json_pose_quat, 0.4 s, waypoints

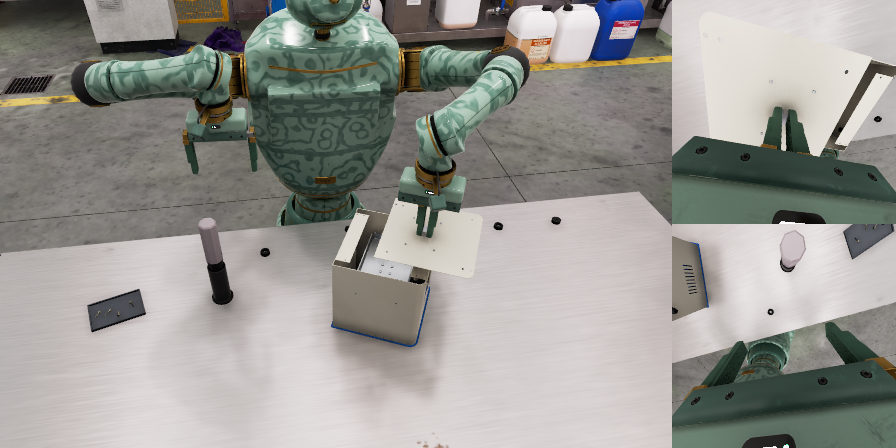R 416 -223 1049, -1 0 -100, 0 -100 0, 110. L 597 165 1006, -1 0 -100, -38 -92 1, 8. Base. Camera 1318 -66 1667, -75 6 -66, 8 100 0
{"right": {"position": [0.416, -0.223, 1.049], "rotation": [0.000, 1.000, -0.001, -0.003], "gripper": 0.110}, "left": {"position": [0.597, 0.165, 1.006], "rotation": [0.002, 0.981, -0.196, -0.005], "gripper": 0.008}, "base": [0.000, 0.000, 0.000]}

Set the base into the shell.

{"left": {"position": [0.580, 0.124, 1.002], "rotation": [0.002, 0.981, -0.195, -0.004], "gripper": 0.000}}
